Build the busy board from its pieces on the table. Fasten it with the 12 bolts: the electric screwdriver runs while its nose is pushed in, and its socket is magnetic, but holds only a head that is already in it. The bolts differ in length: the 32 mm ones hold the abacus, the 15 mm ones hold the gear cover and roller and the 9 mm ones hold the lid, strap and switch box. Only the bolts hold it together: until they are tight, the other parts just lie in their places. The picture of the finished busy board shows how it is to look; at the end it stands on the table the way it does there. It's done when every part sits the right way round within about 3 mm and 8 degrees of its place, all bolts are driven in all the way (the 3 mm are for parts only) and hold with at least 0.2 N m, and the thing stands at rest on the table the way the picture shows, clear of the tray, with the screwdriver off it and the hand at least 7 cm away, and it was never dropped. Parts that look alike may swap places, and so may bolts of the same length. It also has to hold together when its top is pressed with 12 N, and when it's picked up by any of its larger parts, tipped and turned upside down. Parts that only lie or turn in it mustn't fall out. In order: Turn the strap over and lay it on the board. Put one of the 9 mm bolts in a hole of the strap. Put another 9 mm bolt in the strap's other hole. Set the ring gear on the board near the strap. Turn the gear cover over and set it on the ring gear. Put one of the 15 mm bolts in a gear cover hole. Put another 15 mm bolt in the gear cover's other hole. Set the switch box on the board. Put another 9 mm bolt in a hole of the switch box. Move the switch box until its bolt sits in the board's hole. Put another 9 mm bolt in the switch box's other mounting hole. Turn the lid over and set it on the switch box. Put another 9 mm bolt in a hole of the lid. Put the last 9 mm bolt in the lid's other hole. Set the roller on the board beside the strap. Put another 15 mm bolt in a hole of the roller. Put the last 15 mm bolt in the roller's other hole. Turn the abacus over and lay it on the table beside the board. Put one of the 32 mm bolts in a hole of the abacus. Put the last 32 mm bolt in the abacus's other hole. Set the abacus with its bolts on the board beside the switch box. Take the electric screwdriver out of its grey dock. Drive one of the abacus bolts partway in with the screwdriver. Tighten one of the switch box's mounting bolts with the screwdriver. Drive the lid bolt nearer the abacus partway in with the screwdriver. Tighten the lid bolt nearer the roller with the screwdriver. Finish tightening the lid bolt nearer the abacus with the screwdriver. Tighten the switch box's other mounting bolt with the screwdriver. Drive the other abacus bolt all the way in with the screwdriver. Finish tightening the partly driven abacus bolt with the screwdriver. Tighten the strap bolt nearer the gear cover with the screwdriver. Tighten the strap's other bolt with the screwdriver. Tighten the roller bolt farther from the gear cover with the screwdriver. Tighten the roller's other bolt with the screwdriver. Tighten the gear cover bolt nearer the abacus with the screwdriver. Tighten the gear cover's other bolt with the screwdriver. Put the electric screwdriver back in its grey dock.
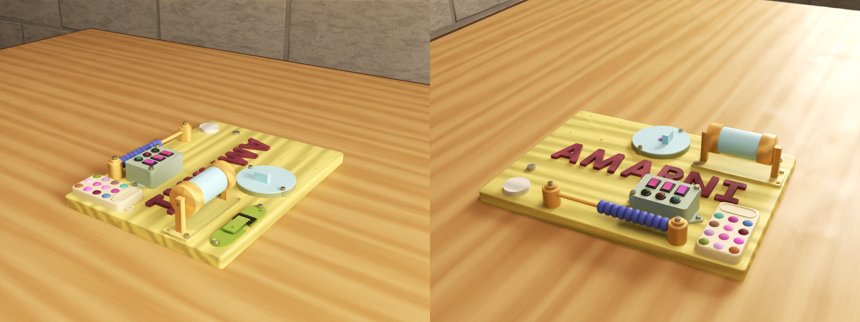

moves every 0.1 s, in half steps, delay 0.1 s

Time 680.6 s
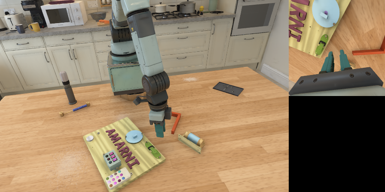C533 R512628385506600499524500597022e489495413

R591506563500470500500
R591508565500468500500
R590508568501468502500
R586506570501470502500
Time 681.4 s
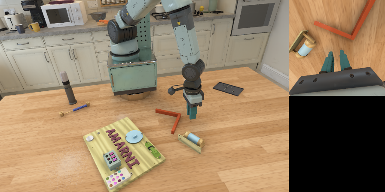C533 R549630412504600501480500598022e519496428

R582508570500470500500
R581504573500470500500e559512553
R582500570498472501500
R583506572499474503500
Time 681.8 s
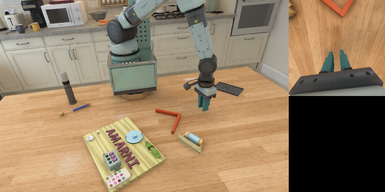C533 R566631427503600501460500592022e531499439

R584508574498474501500
R581508577500474500500
R578506581500474500500
R575506578500476500500
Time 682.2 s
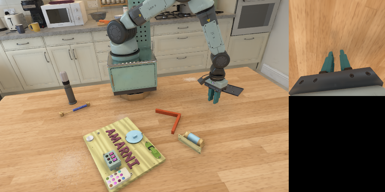C533 R583632442502600501444500583022e540504449

R578506581500476500500
R576508576498478501500
R577508579498480501500
R579504578500480500500
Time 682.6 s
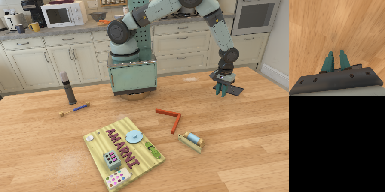C533 R599634459501600500432500573022e548511459

R579504578500480500500
R577506577500480500500
R570508578500482500500
R559506566497486499500
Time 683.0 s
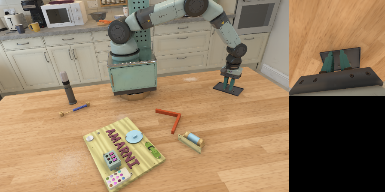C533 R614635475500600501422500563022e555521469

R550506557499488498500
R536502542500490500500
R521500523
hold
